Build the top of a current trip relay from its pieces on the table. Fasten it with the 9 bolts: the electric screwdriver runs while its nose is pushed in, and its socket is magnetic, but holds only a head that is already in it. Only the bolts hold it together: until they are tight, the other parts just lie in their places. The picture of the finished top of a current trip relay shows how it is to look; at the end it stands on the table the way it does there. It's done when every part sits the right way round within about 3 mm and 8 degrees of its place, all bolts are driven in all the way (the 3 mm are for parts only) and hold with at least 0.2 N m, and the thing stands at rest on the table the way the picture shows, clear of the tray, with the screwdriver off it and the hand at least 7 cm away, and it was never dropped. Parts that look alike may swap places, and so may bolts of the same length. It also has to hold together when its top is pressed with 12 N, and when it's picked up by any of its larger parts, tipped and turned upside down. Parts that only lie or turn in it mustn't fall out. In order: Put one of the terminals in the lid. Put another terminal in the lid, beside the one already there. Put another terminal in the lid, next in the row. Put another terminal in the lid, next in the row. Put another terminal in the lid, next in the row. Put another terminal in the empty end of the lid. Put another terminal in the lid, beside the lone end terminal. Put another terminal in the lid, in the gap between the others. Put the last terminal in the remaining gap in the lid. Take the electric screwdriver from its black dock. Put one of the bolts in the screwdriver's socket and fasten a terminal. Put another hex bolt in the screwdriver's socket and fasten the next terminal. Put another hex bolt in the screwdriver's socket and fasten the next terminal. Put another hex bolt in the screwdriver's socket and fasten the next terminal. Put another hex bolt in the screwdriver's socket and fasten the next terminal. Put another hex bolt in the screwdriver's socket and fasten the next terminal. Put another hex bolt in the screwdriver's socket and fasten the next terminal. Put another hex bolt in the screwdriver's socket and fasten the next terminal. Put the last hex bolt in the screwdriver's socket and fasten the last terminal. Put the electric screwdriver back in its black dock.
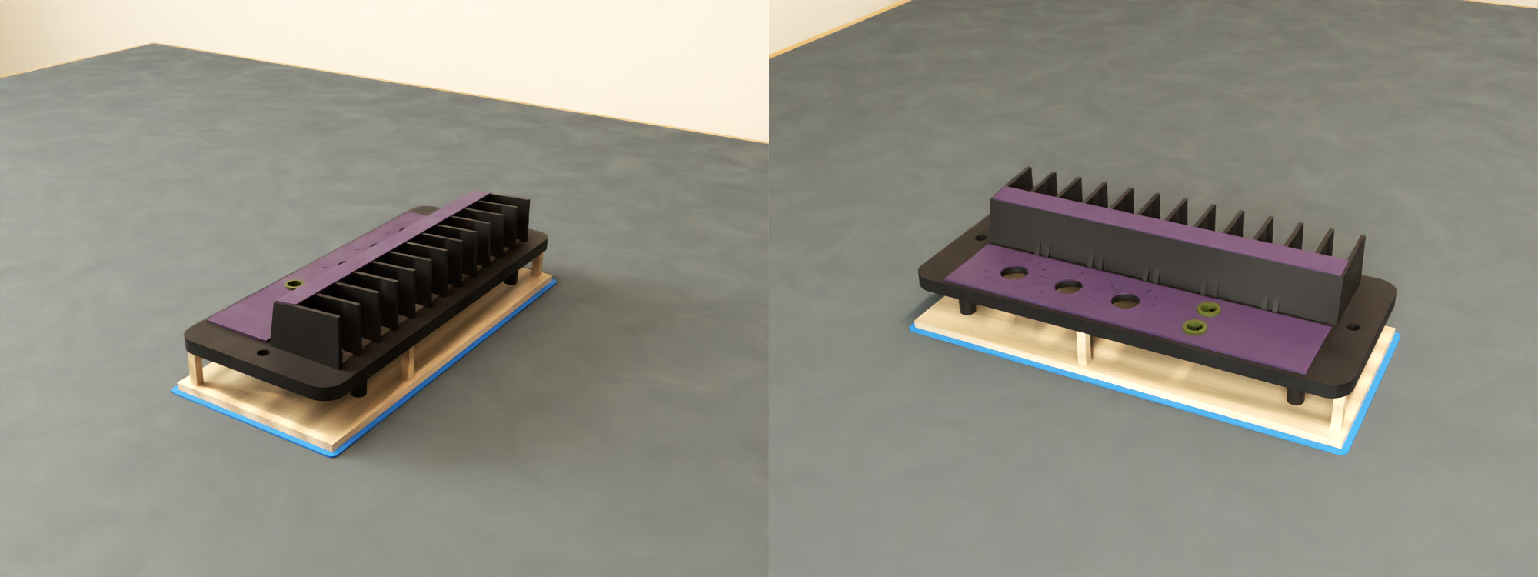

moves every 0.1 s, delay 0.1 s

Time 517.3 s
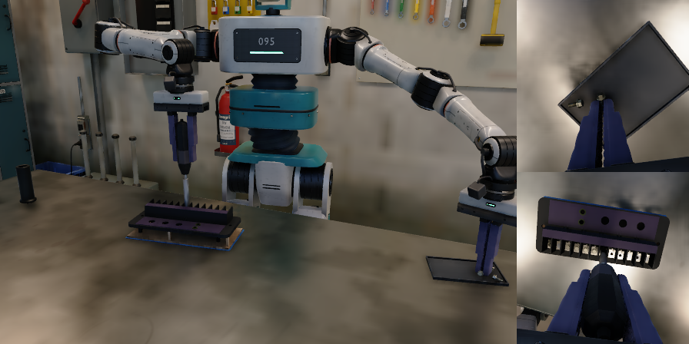C518 R455580525501600500403501526033e399504576 L623625463500600500429500571004e612536534

R502500498e504496497
R503501500
R501501502
R500502501
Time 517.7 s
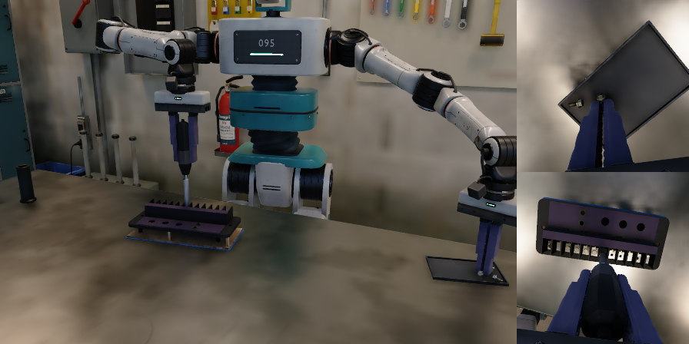C518 R455580525500600500403500526033e400503575 L623625463500600500429500571004e613537534

R499502501
hold
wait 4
R500500500
R500497500
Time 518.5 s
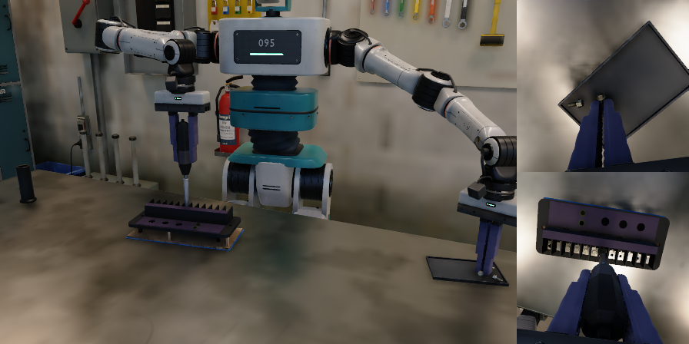C518 R455580525500600499403500526033e399503575 L623625463500600500429500571004e613537534

R499497500
R499497499
R500498499
R501500500
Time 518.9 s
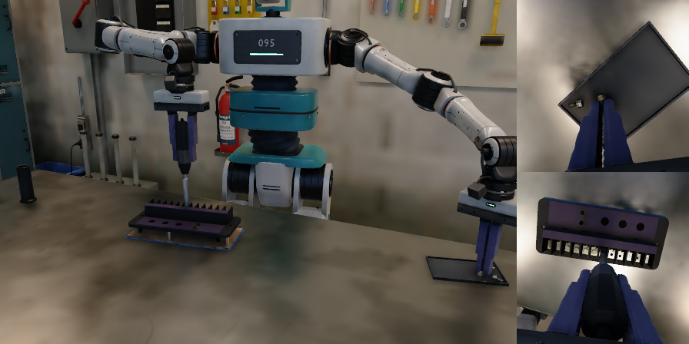C518 R455580525501600500403501526033e399503576 L623625463500600500429500571004e613537534

hold
R500500501
R499499500
R499499499
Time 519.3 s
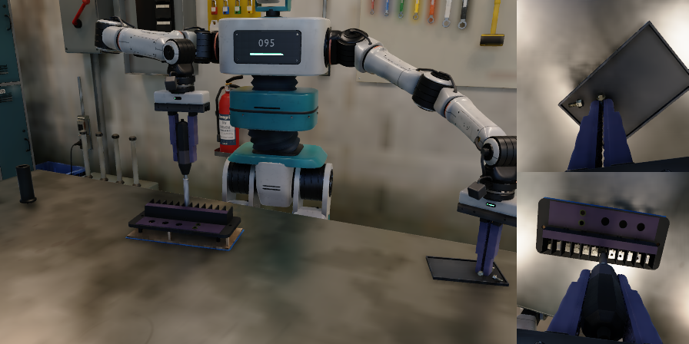C518 R455580525501600500403501525033e399503576 L623625463500600500429500571004e613537534

R501499498
R503499499
R503500501
R501500503
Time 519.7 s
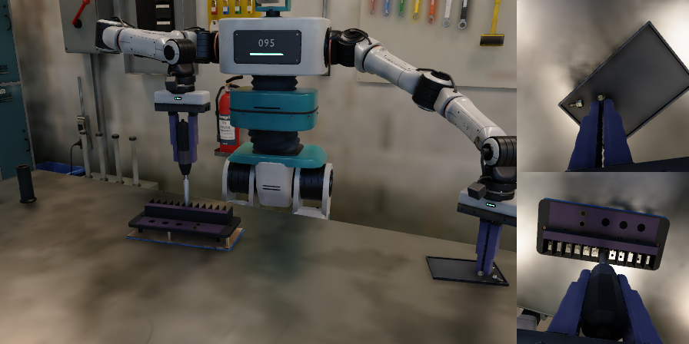C518 R455580525500600500403500526033e400503575 L623625463500600500429500571004e613537534

R500500503
R498500502
R497500500
R497500498
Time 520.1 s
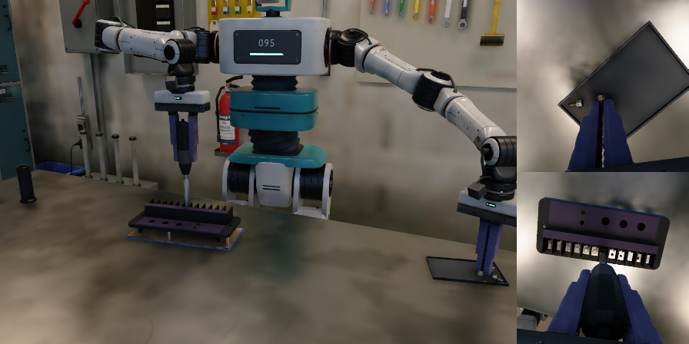C518 R455580525501600500403501525033e399503576 L623625463500600500429500571004e613537534

R499500497
R502501497
R503501499
R503501501
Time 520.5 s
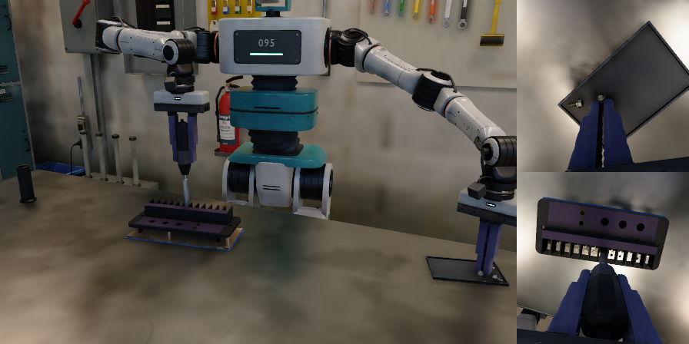C518 R455580525500600500403500526033e400503575 L623625463500600500429500571004e613537534

hold
R500502501
hold
hold
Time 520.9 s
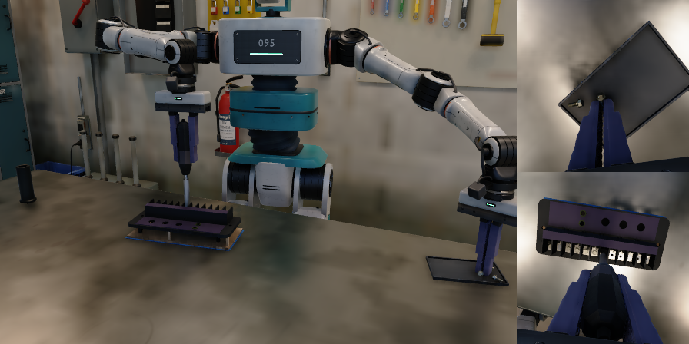C518 R455580525500600500403500526033e400503575 L623625463500600500429500571004e613537534

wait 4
R500499501
R500496501
R499497500
hold
R500499499
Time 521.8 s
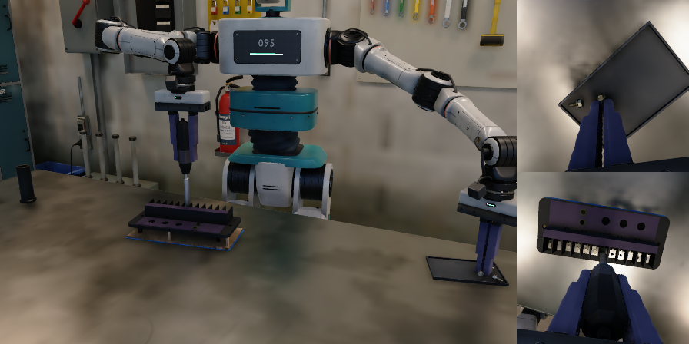C518 R455580525501600500403501526033e399503575 L623625463500600500429500571004e613537534

R500500500
hold
R499500501
R499499499
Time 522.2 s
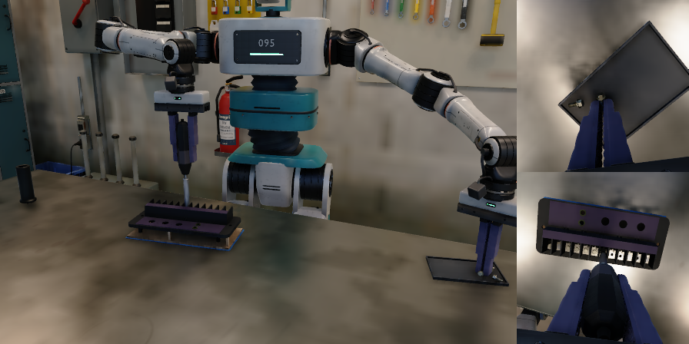C518 R455580525501600500403501526033e399503576 L623625463500600500429500571004e613537534

R500500498
R502500499
R503500500
R503500501
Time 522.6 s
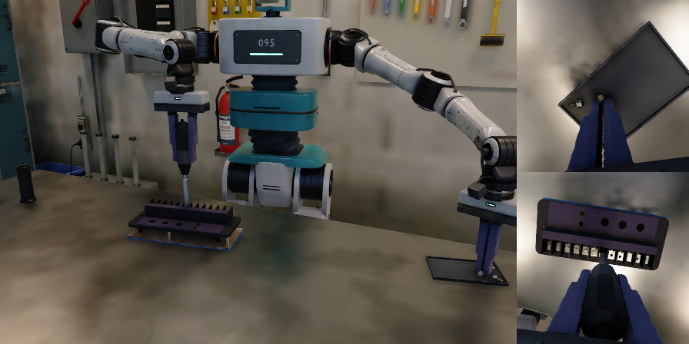C518 R455580525500600500403500526033e400503575 L623625463500600500429500571004e613537534

R501500502
R499500503
R498500502
R497500499
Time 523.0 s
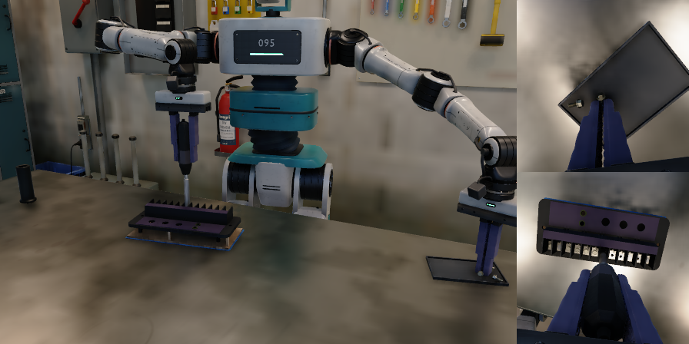C518 R455580526500600499403501526033e399503576 L623625463500600500429500571004e613537534

R498500497
R499500497
R502501498
R502501499
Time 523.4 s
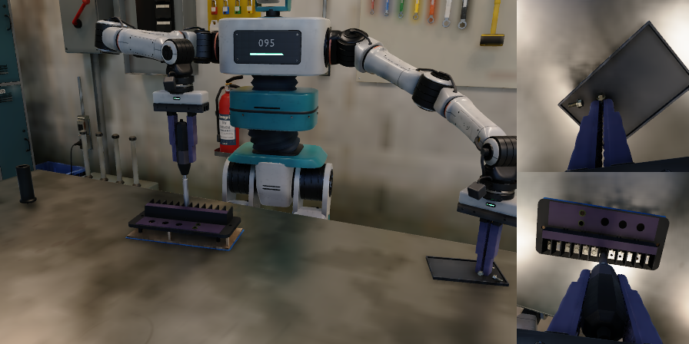C518 R455580525501600501403501526033e400504575 L623625463500600500429500571004e613537534

R502501501
R500501501
R499502501
hold
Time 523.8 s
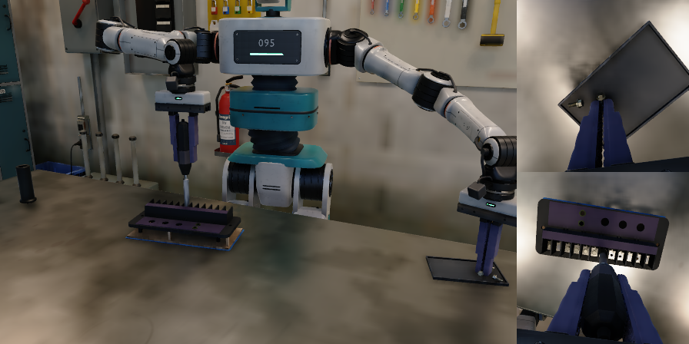C518 R455580525500600500403500526033e399504575 L623625463500600500429500571004e613537534

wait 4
R500500500
R500497500
R500496500
R500496499
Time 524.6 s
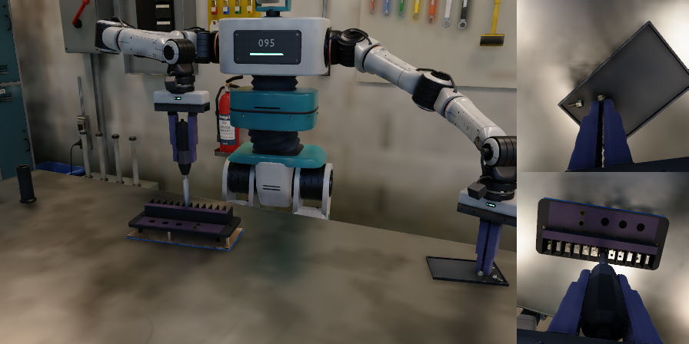C518 R455580525501600500403501526033e399503575 L623625463500600500429500571004e613537534

R500498499
R501500500
R500501500
hold
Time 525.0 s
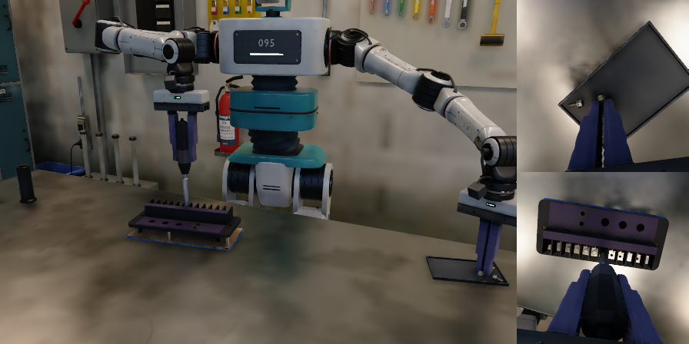C518 R455580525501600500403501526033e399504575 L623625463500600500429500571004e613537534

R499499501
R500499500
hold
R502499499
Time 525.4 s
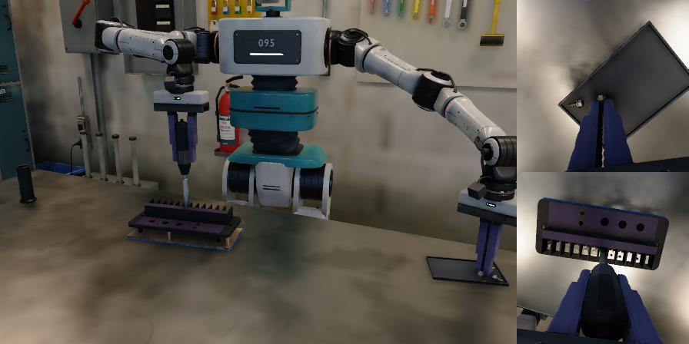C518 R455580525501600500403501526033e399504575 L623625463500600500429500571004e613537534

R503499500
R502500502
R500500503
R498500503
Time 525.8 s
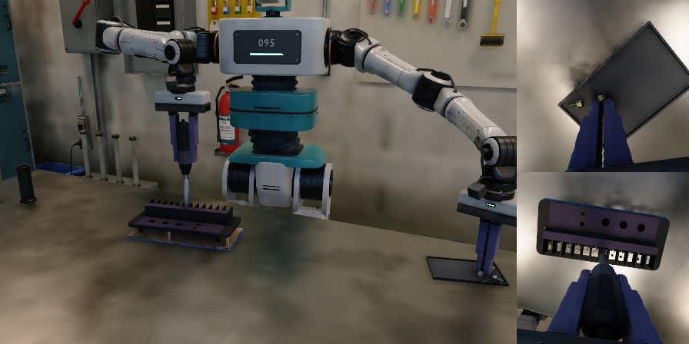C518 R455580525500600499403500526033e399504575 L623625463500600500429500571004e613537534

R497500501
R497500499
R498501497
R500501496
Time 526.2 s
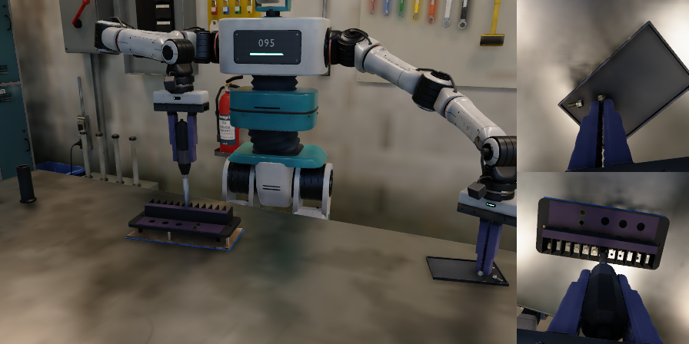C518 R454580525501600500403501526033e399504576 L623625463500600500429500571004e613537534

R502501498
R502501500
R502501501
R500501501
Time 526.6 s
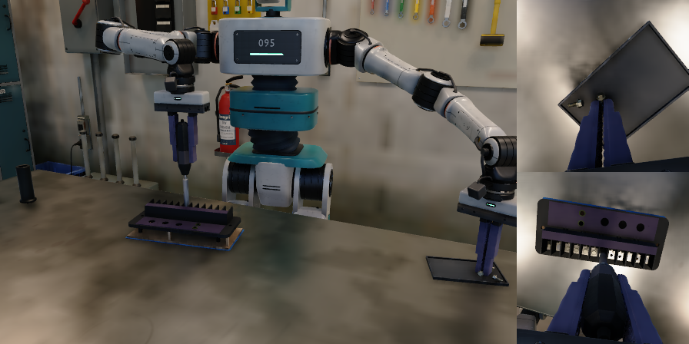C518 R455580525500600500403500526033e400504575 L623625463500600500429500571004e613537534

R500502500
hold
hold
hold
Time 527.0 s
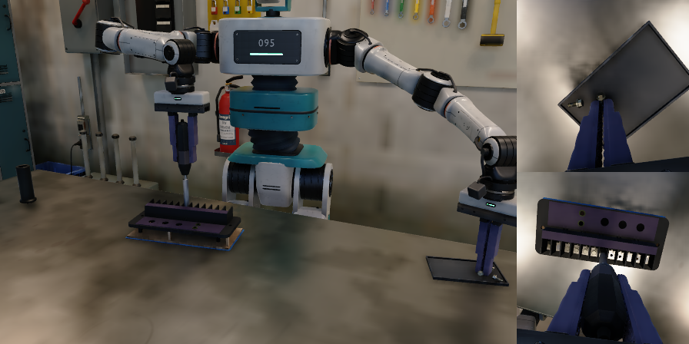C518 R455580525500600500403500526033e399504575 L623625463500600500429500571004e613537534

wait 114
R500501500
R500498500
R500495500
R500495499
R500496498
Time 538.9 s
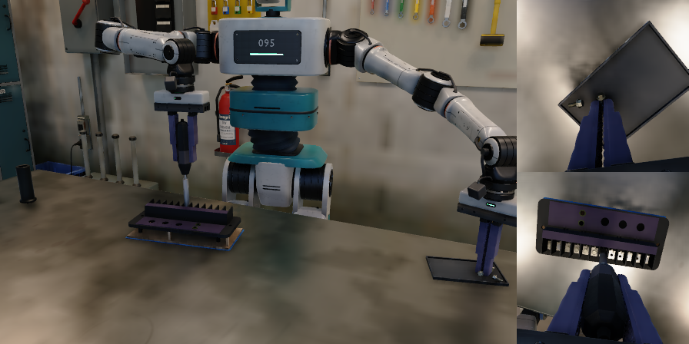C518 R455579525501600500403501526033e399504575 L623625463500600500429500571004e613537534

R501498498
R501500499
R500501499
R500501500
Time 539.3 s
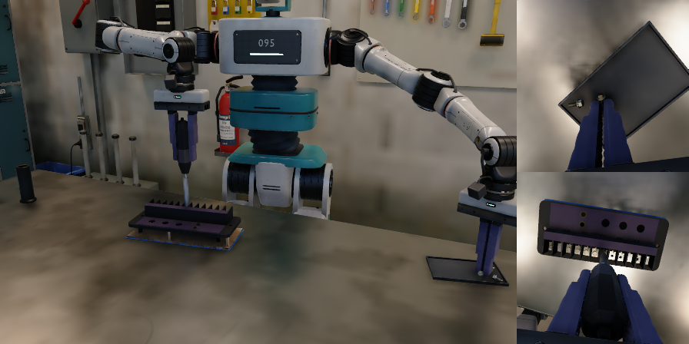C518 R455579524501600500403501526033e400504575 L623625463500600500429500571004e613537534

hold
R500500501
R499500500
R499499499
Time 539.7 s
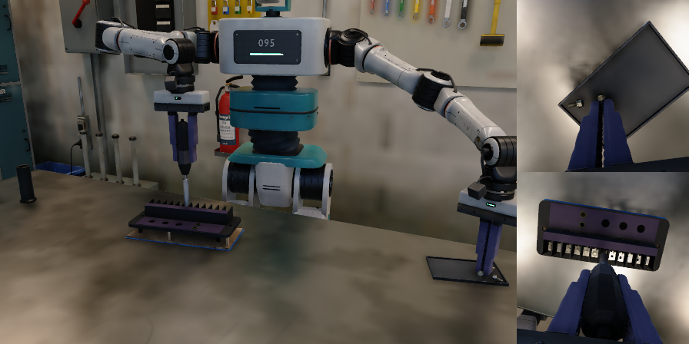C518 R455580524501600500403501526033e399504575 L623625463500600500429500571004e613537534

R500499499
R502499500
R502500501
R502500502
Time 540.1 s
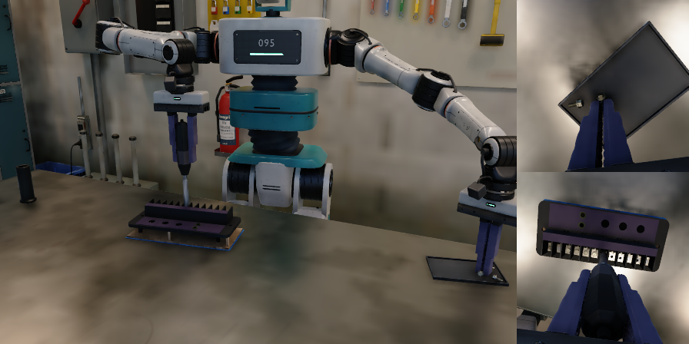C518 R455580524500600500403500526033e400504575 L623625463500600500429500571004e613537534

R500500503
R498500502
R497499500
R497499498
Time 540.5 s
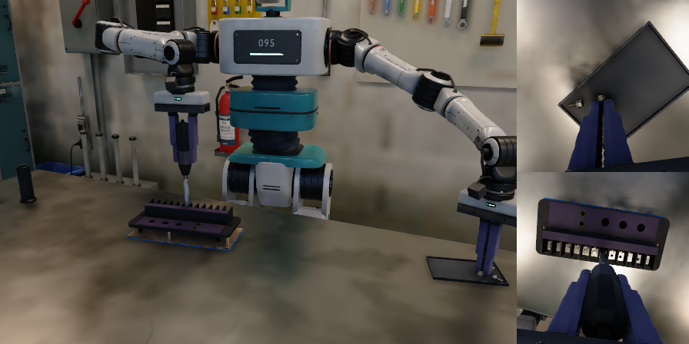C518 R455580525501600500403501526033e399504576 L622625463500600500429500571004e613537534

R500499497
R502499497
R503499499
R502499502499500501500
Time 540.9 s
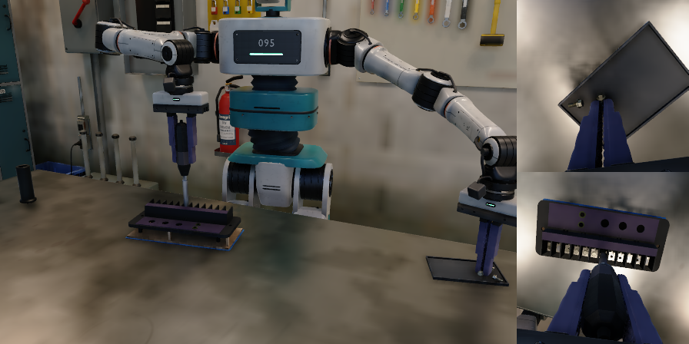C518 R455580524501600501403501526033e400504575 L623625463500600500429500571004e613537534

R501499502
R499500501
R499500500
hold
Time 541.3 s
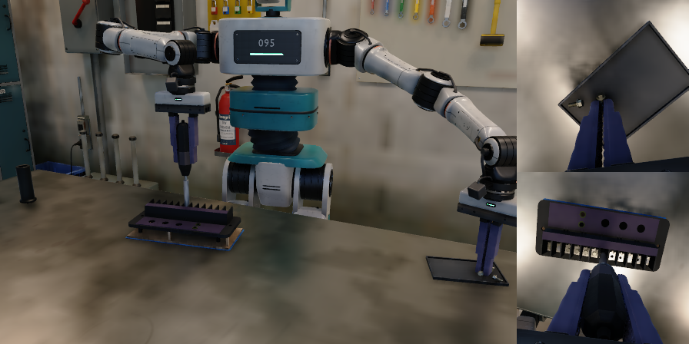C518 R455581525500600500403500526033e400504575 L623625463500600500429500571004e613537534

hold
hold
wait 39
L500498500
R500500501 L500495500
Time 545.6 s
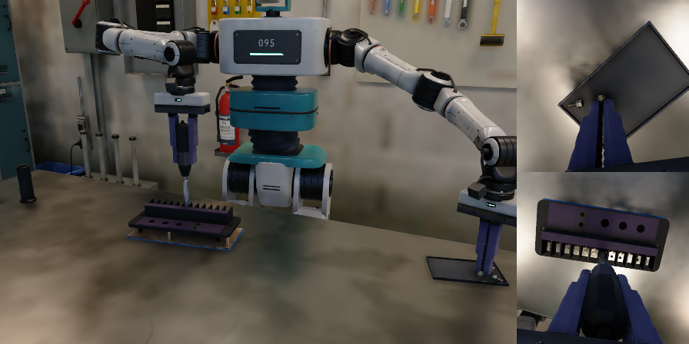C518 R455581524500600500403500526033e400504575 L622625463500600500429500571004e613537534

R500502501 L498491502501501500500
R500503501 L493487504501502501500
R500503501 L484486508502505503500
R500503501 L472488513504508505500
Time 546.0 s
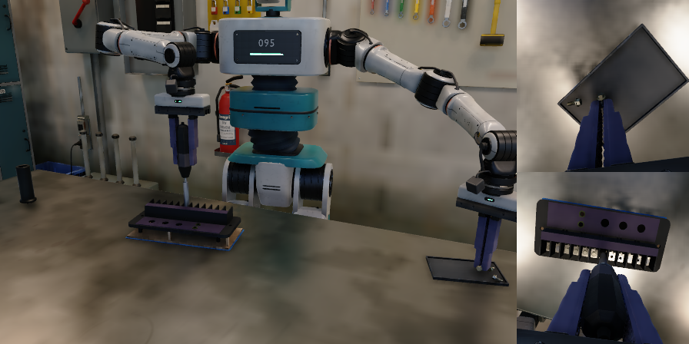C518 R455582525500600500403500526033e399505575 L620620464499600501431498572004e617535537

R500504501 L463492516505510507500
R500504501 L457495519506512509500
R500504501e500498500 L454495521507513510500
L453494521506513510500
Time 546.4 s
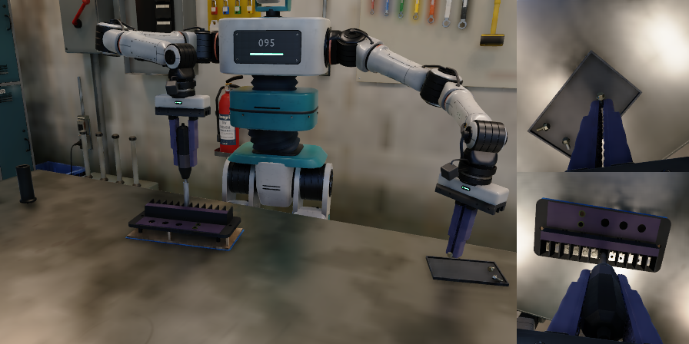C518 R455583525500600499403500526033e399505575 L603617472489599510445486582004e619535538

L453494521505513510500
L454494521505513511500
L454494520505513511500
L454494519504513511500
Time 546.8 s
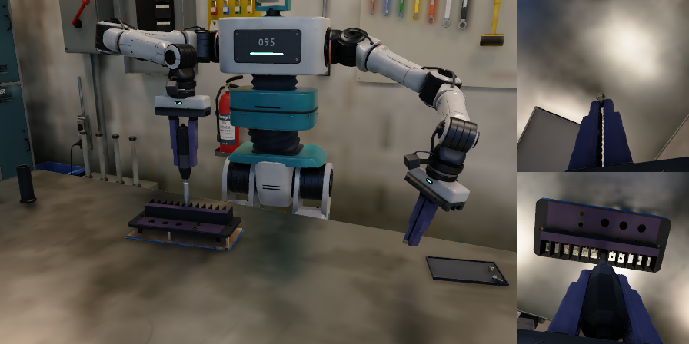C518 R455583525500600499403500526033e400504575 L582614481477595521466472590004e617537538

L454494520504512512500
R499503501 L455495521503512512500
L455495521503512512500
R500503501 L454494520503511513500
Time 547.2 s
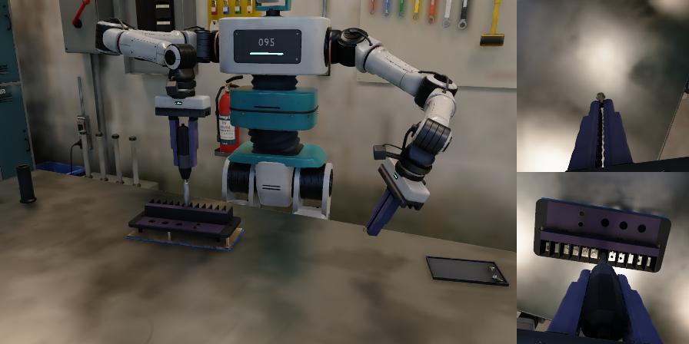C518 R455583525500600499403500526033e399504575 L562612490466589531489464593004e614541537

R500504501 L455495520502511513500
L455495521501511513500
L455494520501511513500
R499504501 L455493520501510514500
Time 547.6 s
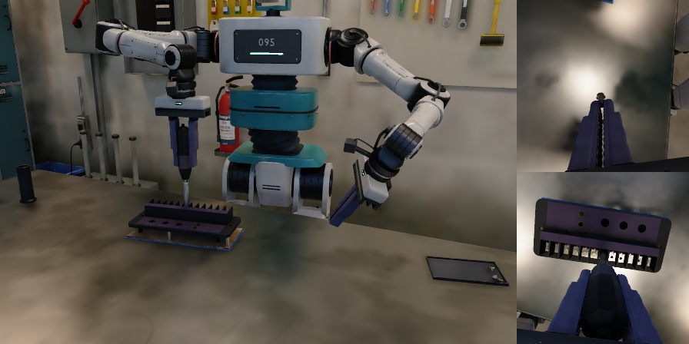C518 R455583525500600499403500526033e399505575 L542609500456580540513462591004e609545536

L454493519501509514500
R500504501 L455492519500509514500
L455493519500509514500
R500504501 L455494518500509515500
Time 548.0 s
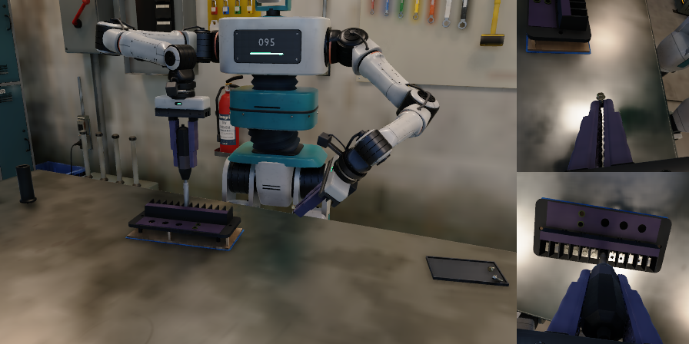C518 R455583525500600499403500526033e400505575 L521606508446569548535466588004e601551535

L457493517500508514500
R499504501 L461493516499507513500
L470494513499505511500
L480497509499503507500
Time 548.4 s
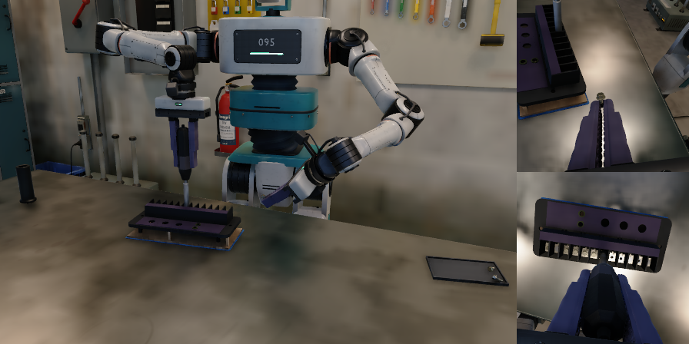C518 R455584525500600499403500525033e399505575 L503603516439558555551476582004e593556535

R500504501 L489499505
R500504502 L496500502500500501500
hold
hold
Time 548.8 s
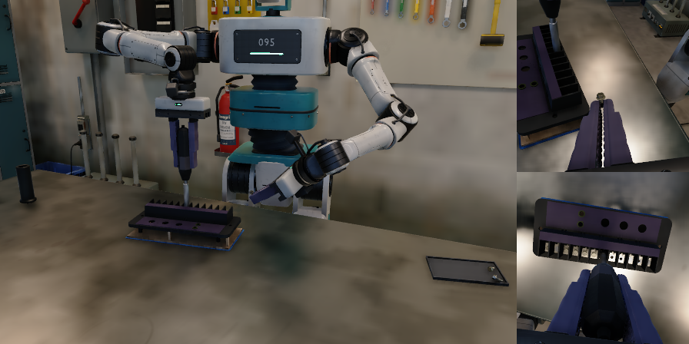C518 R455584525500600499403500526033e399505575 L499603518438555555554479582004e591557536

hold
hold
hold
hold
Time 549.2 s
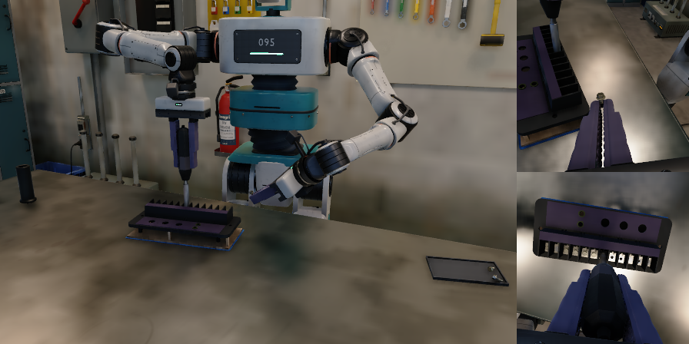C518 R455584525500600499403500525033e399505575 L499603518438555555554479582004e591557536

hold
R499503501
hold
hold
hold
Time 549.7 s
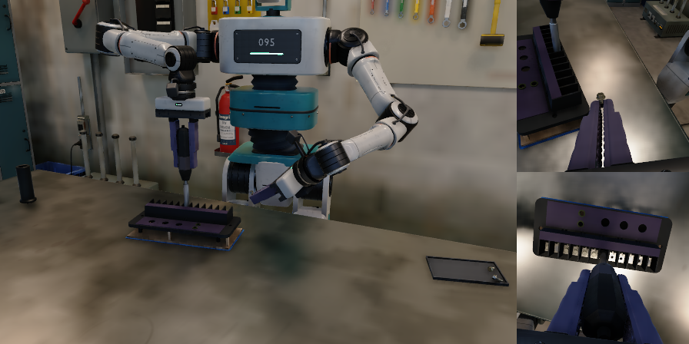C518 R455584525500600499403500526033e399505575 L499603518438555555554479582004e591557536

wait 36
R500501500
R500497500
R499492499
R499483499
R500474499
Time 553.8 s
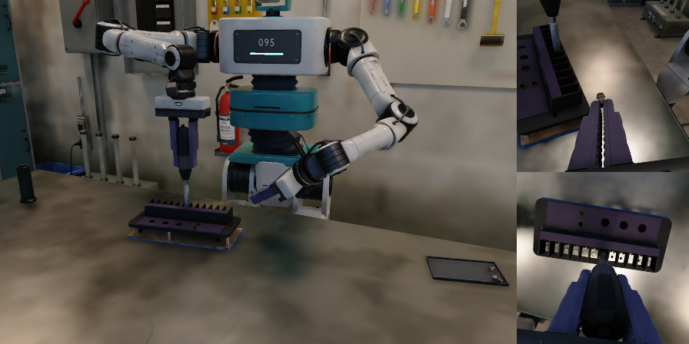C518 R455582525500600500403500525033e399503575 L499603518438555555554479582004e591557536

R504472500500502499500
R510470499500504495500
R520471498500508491500
R532473495500513486500 L500500500
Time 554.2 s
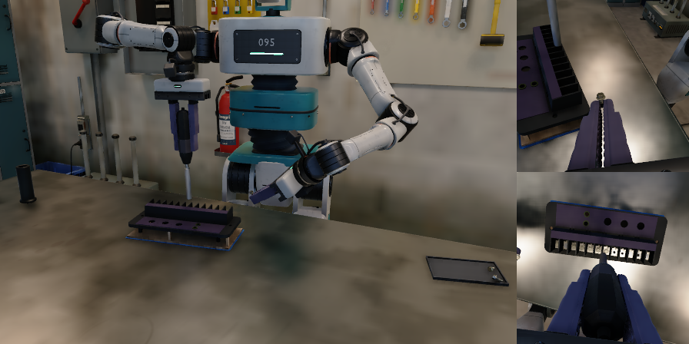C518 R458569524505600500405505530033e399499576 L499603518438555555554479582004e591557536

R540476494501516482500
R542479495502516481500
R538485496502514483500e500503499
R530494496502511487500
